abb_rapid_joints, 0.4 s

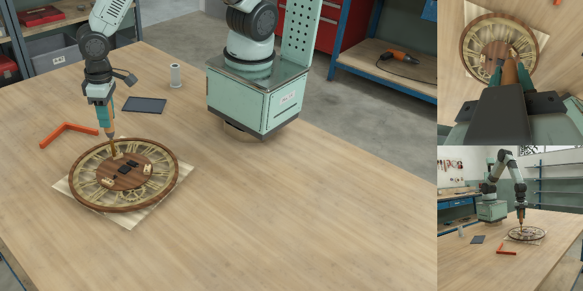R joints 6 38 -11 107 11 35 24, 455 -144 177, 0 0 -100, -74 -67 0, 34. Camera 889 698 791, -57 -54 -62, -70 71 2
MoveAbsJ [5.9,38.4,-10.7,107.5,11.2,35.1,23.8], vmax, fine, tool0;
g_MoveTo 34.1;

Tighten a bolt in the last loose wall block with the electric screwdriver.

MoveAbsJ [5.8,38.2,-10.8,107.4,11.1,35.4,23.9], vmax, fine, tool0;
g_MoveTo 0.2;
